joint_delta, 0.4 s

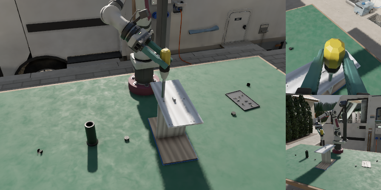R joints 36 6 110 37 86 45, 400 -36 361, 56 64 -53, 75 -66 -1, 33. Camera 1079 -308 745, -78 22 -58, 27 96 0

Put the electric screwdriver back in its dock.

R584484435448568538468
